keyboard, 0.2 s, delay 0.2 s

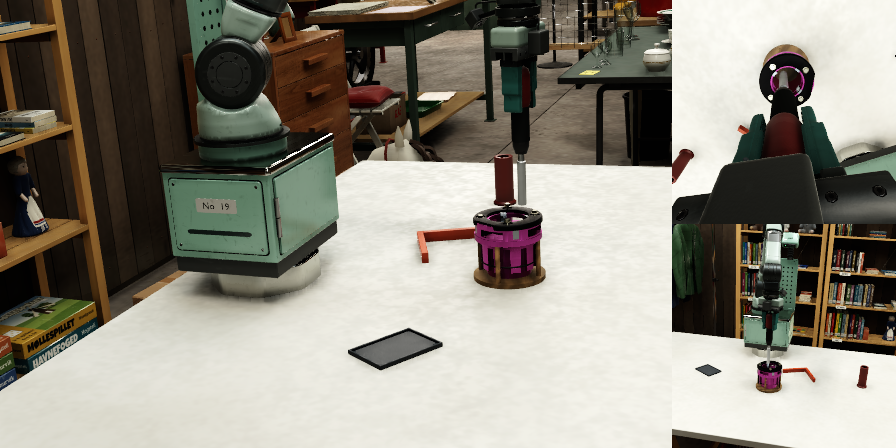R 270 303 1592, -1 100 0, -62 0 -79, 34. Camera 603, -2 29 96, 100 8 0

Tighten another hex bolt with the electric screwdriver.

> d1 s1 x34
